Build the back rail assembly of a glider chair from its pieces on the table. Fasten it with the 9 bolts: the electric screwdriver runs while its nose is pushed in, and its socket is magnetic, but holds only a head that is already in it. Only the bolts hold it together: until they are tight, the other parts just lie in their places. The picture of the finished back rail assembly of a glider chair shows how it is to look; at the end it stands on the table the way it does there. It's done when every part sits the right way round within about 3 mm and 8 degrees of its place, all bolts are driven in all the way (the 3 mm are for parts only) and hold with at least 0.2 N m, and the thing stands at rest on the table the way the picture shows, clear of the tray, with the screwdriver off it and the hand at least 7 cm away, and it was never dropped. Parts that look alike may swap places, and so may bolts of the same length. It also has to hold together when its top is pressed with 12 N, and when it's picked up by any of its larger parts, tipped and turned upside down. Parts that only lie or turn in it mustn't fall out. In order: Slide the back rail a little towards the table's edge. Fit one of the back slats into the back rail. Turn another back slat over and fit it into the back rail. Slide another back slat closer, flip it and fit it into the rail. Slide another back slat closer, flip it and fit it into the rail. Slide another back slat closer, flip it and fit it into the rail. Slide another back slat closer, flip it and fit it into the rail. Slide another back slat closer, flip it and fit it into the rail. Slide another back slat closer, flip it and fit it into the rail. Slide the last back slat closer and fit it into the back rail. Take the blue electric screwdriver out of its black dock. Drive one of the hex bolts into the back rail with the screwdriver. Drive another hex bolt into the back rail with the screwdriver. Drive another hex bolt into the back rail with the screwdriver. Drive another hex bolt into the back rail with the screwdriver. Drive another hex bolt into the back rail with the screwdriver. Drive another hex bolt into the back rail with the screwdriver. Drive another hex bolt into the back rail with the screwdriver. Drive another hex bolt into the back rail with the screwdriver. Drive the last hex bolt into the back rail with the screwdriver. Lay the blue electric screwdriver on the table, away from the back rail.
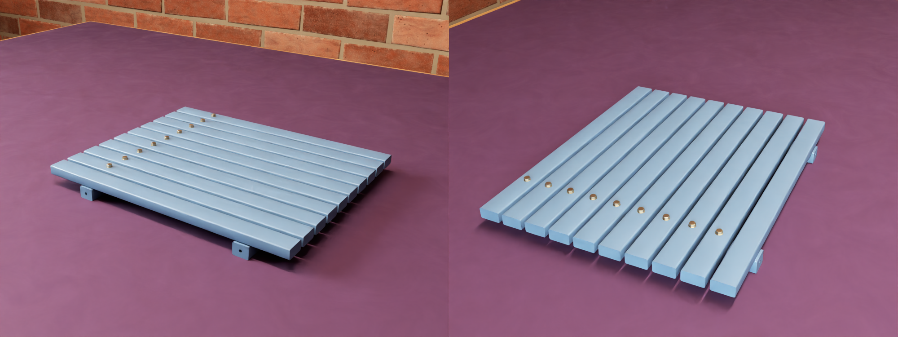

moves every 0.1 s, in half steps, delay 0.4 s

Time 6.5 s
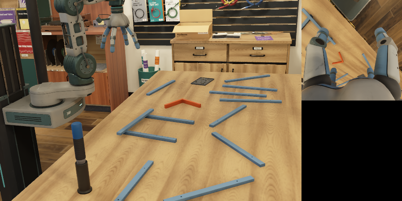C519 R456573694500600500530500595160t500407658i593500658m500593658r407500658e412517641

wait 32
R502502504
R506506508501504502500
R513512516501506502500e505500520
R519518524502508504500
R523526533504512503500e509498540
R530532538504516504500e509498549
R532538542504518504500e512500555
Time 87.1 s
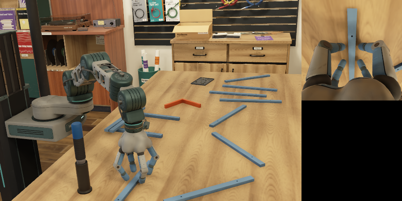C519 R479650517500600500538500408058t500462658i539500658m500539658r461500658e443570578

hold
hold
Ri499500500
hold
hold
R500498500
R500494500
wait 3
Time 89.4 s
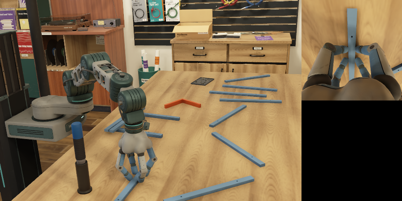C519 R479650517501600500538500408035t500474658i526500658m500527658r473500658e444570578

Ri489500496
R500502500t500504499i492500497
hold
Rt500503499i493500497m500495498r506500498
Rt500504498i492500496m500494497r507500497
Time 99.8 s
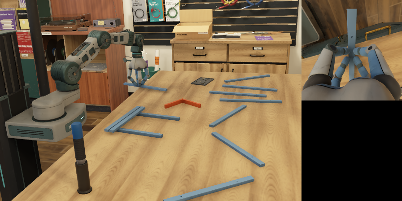C519 R473647778500600500598500518021t500480656i520500656m500520655r479500656e428569723

hold
hold
hold
hold
R501500499t500514493i477500487m500479488r522500488
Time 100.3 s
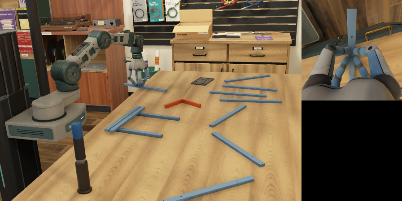C519 R473647778500600500598500518021t500480656i520500656m500520655r479500656e428569723

R503506497t500521488i467500479m500470480r531500480
R504510499i467500478m500469480r532500479
R501510499t500521487m500469479
R500506500
hold
R500502500t500520489i469500480m500471482r530500481
Rt500510494i482500489m500483490r518500490
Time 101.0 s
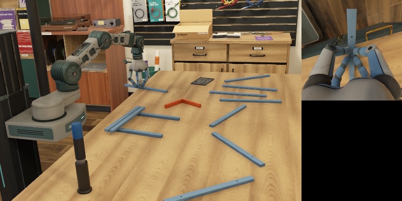C519 R474649778500600500598500518021t500480656i519500656m500520655r480500656e428569723

Rt500498500i500500499m500500499r501500499
Rt500493501i508500501m500508502r493500501
Rt500492502i509500502m500509503r492500502
Rt500492503i510500503m500509503r491500503
Rt500492501i510500501m500509501r491500501
R500498500t500495500i506500500m500506500
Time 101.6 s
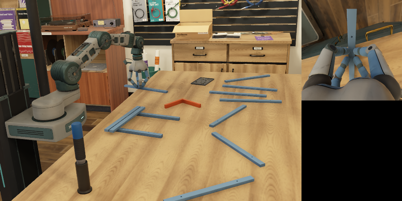C519 R474649778501600500598499518021t500479656i520500656m500520655r479500656e428570724

Rr497500500
Rr499500500
Rt500494500i506500500m500506500r494500500
R500496500
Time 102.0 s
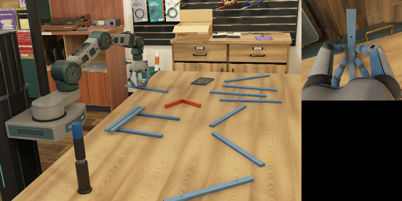C519 R473650778500600500598500518040t500470658i529500658m500529658r471500658e428570724

R494496503
R486496508
R474498517
R466498522e477506514
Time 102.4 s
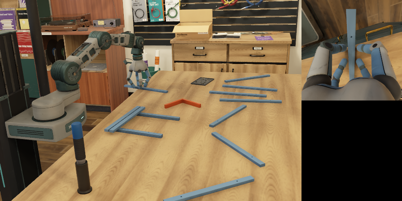C519 R473649778500600500598500518051t500465658i535500658m500535658r465500658e428570724

R462498527
R459498527
R463500525
R469504522
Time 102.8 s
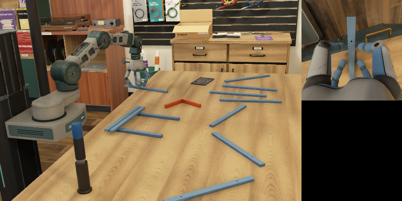C519 R470649780500600500598500518058t500462658i538500658m500538658r462500657e426569724

R474506517
R479508513
R483510511
R489510508
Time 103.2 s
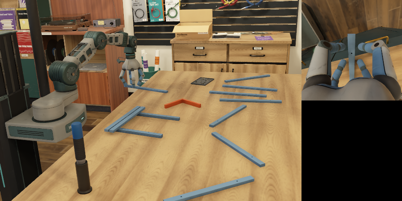C519 R462649786500600500598500518058t500461658i538500658m500538658r462500657e421570727

R491508506
R494504503
R496502501
hold
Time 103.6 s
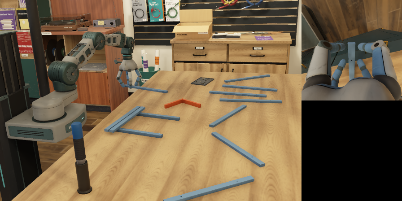C519 R458651789500600500598500518058t500461658i538500658m500538658r462500657e419571729

hold
hold
hold
hold
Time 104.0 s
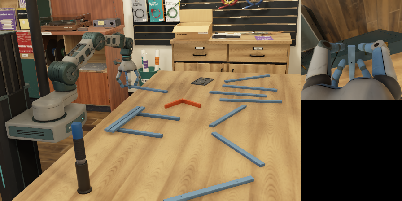C519 R457651789500600500598500518058t500461658i538500658m500538658r462500657e418571730

hold
Rt500501500i499500500m500498500r501500500
Rt500505500i495500500m500495500r505500500
hold
Rt500505500i495500500m500495500r505500500
Rt500505500i495500500m500495500r505500500
Rt500505500i495500500m500495500r505500500
Rt500505500i495500500m500495500r505500500
Rt500505500i495500500m500495500r505500500
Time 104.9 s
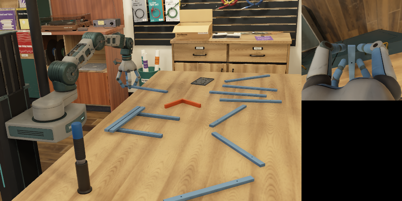C519 R457651789500600500598500518049t500466658i535500658m500534658r466500657e418571730

Rt500505500i495500500m500495500r505500500
Rt500505500i495500500m500495500r505500500
Rt500500499i499500500m500499500r502500500
Rt500505498i493500497m500492497r506500497
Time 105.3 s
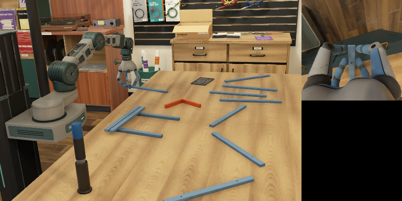C519 R457651789500600500598500518038t500471658i529500658m500529658r471500657e418571730

Rt500509496i487500494m500486493r512500494
Rt500512495i482500492m500482491r517500492
hold
Rr515500493
hold
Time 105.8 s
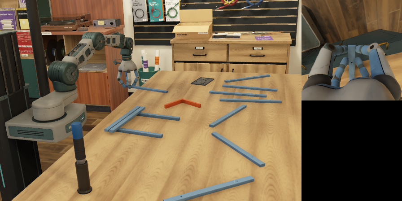C519 R457651789500600500598500518034t500474657i527500658m500527658r474500658e418571730

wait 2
R500496500503500497500
R500488497509500494500
R499482496514500492500m500484493
R497482494517500489500
R496488496521500485500
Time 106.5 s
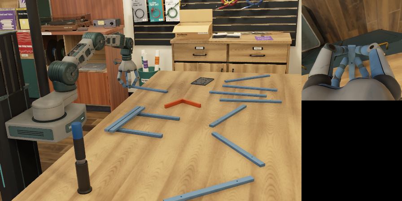C519 R457652789500600500598500518030t500475657i525500657m500525657r475500657e418571730

R497494497526500480500
R497500494534500475500
R497502494543500469500e442450459
R494502494551500464500
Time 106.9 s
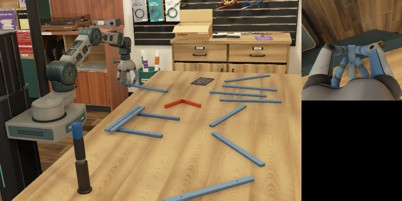C519 R457649789506599509598493518030t500476657i525500657m500525657r475500657e415563726

R493504493555500459500
R494508491558500459500
R496508493560500458500
R494506497558498459500
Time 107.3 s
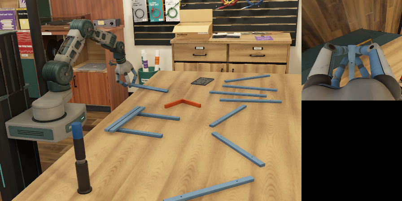C519 R457649789522592533595472513030t500476657i525500657m500525657r475500657e405552718

R494508497555498462500
R497506500548498466500
R500504500536500476500
R510504496524504485500
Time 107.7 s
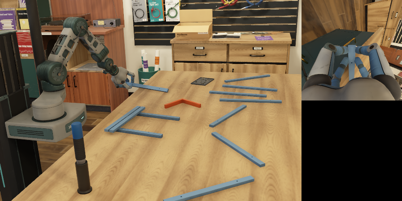C519 R456649789545561566583444496029t500476657i525500657m500524657r476500657e401550714

R509504497517502489500e576562535
R503504500516500487500
R500504500517498489500
R497504503518498487500
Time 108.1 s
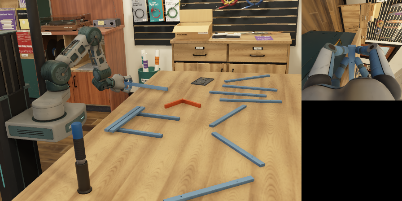C519 R455649789554525581569431476029t500476657i525500657m500524657r476500657e419565721

R499504501518498487500
R499506501530500479500
R500506500544500468500
R500508503543500469500e500622494
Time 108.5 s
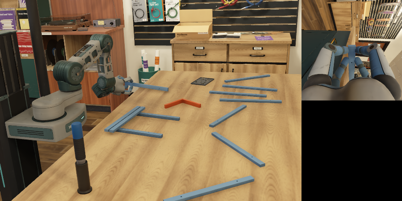C519 R456650788556511582563430466029t500476657i525500657m500524657r476500657e429575727

R499506501531500478500e509604458
R500504494523500483500e510588439
R496504499520498486500e505576442
R497502500521498485500t500509496i484500492e502570453
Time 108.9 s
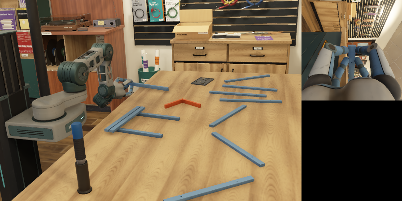C519 R456650789556485582552430451029t500476657i525500657m500524657r476500657e428590731

R499508501524498482500e497580460
R500518503523498480500
R500514503520500483500
R500514503514500489500
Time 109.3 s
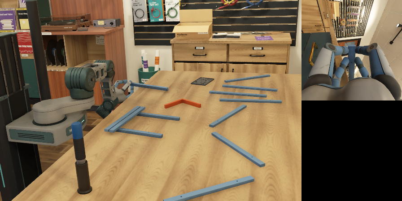C519 R456651788553461576543435437029t500476657i525500657m500524657r476500656e430610721

R500510503510500493500t500509497
R500506500507500493500
R500504500504498496500
hold
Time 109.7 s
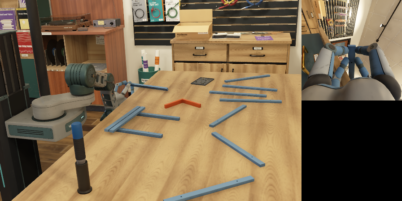C519 R456652788546442567535442426029t500476656i525500657m500524657r476500656e428626716

R500500500500500500500
R499500501t500506498i489500496m500490496r510500496
Rt500501499i498500499m500498499r502500499
Rt500498500i502500500m500502500r498500500
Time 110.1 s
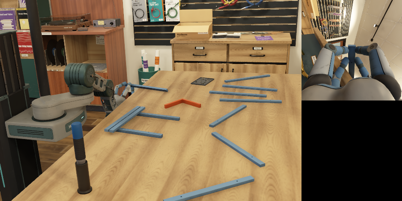C519 R456653788543436564533445423029t500476657i525500657m500524657r476500656e427633714

Rt500496500i503500500m500504500r496500500
Rt500495500i505500500m500505500r495500500
hold
hold
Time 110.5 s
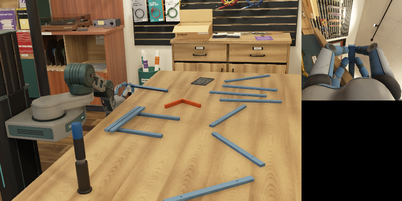C519 R456654788543436563533446423031t500475657i525500657m500525657r475500657e427633714

Ri501500500r500500499
Rt500492500i507500500m500508500r493500500
Ri507500500r492500500
Ri507500500m500507500r493500501
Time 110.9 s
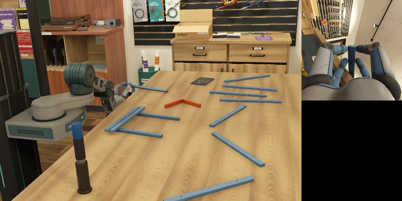C519 R456654788543436564533445423040t500470657i530500657m500530657r470500657e427633714

Rr496500501
Rt500493500i508500500m500508500r492500500
Rr493500500
Rr494500500
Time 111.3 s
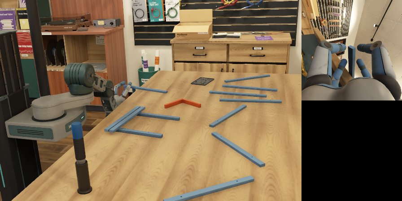C519 R456654788543436564533445423053t500463657i536500657m500536657r464500657e427633714

hold
hold
hold
hold
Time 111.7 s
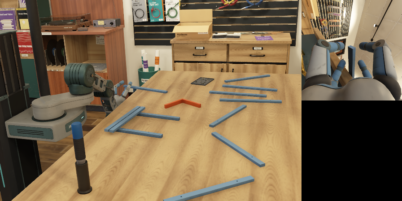C519 R456654788543436564533445423067t500457657i543500657m500543657r457500657e427633714

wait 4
R499500499494500503500
R496500496489500508500t500498500i501500500m500501500r498500500e507474499
R496500493480500514500
R496500490473500518500i502500500m500502500
R493496490464500524500
R492496489456500529500
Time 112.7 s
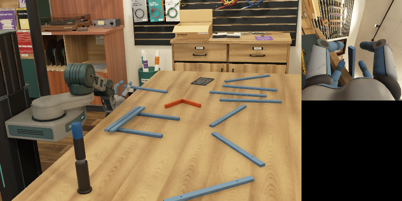C519 R455654788544439565534444424070t500456657i544500657m500545657r456500657e428632714

R493492487450500535500
R494490489449500536500
R496488493457500528500
R497490497472500520500
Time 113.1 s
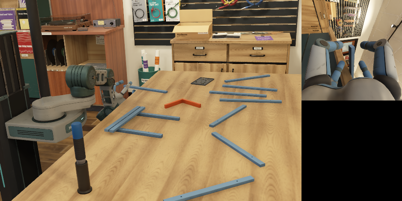C519 R454654786552462577543434438073t500454657i546500657m500546657r454500657e429618716

R500494500479500515500
R500494500482500513500
R501492501482500513500
R500492500482500513500
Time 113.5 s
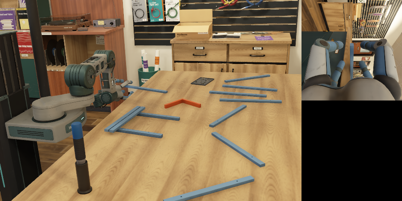C519 R453654784556501583559429462073t500454657i546500657m500546657r454500657e432595721

R499494499486500511500
R497496497
hold
hold
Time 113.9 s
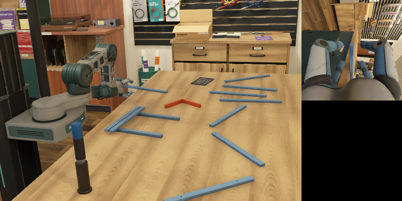C519 R453653784555519581566430472073t500454657i546500657m500546657r454500657e434586724

hold
hold
hold
hold
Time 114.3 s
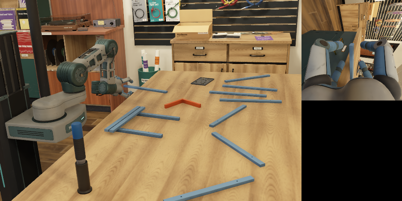C519 R453652784554525580569432475073t500454657i546500657m500546657r454500657e435581725

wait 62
Re496482496
Re492470494
Re486470494
Re484474493
R500500497497500500500e482474493
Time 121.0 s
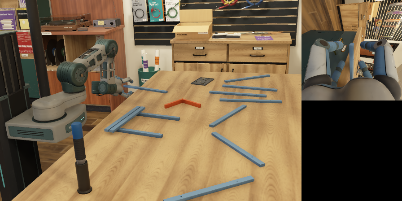C519 R453652784554525580568432475073t500454657i546500657m500546657r454500657e435581725

R494496506496498501500e459456490
R497496503493500504500e425436478
R500498497489502508500
R504498490483502511500
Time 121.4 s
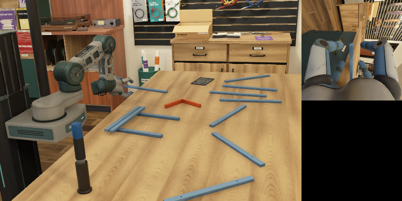C519 R453652784554524580568431475073t500454657i546500657m500546657r454500657e433575724

R506494492474502517500
R510488499463504522500
R513480499453504529500
R514474500447504535500t500501500i497500500m500497500r503500500
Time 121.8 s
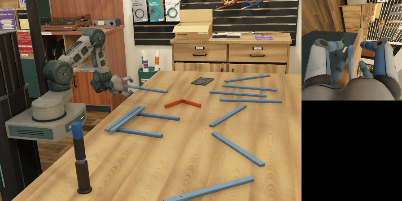C519 R453652786553530580571433479074t500454657i546500657m500546657r454500657e421565720

R516472502445502538500t500505500i492500499m500492499r508500499
R523470503442502538500t500509498i485500497m500485497r514500497
R540466500442500538500t500515496i477500493m500477493r523500493
R551466498446500536500t500510497i485500496m500486496r514500496
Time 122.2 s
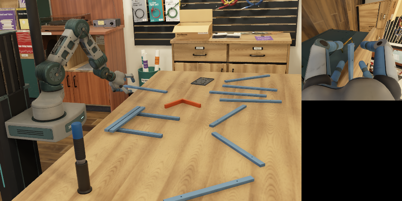C519 R454650785545559567582442495074t500454657i546500657m500546657r454500657e403552713

R555470493452498534500t500496502i508500503m500508503r492500503
R550478490459498529500t500493504i513500505m500513505r487500505
R545490486467498524500
R538498485476498518500t500499501i504500501m500504501r496500501
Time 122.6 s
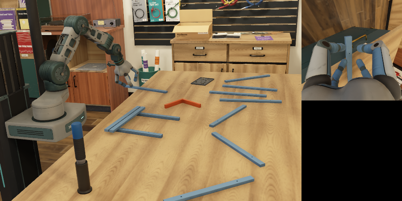C519 R460644784526590536594468512045t500466655i529500654m500529654r471500653e402548713

R530504485483498511500
R523504486489498508500t500501500
R517502489490498507500
R514502492
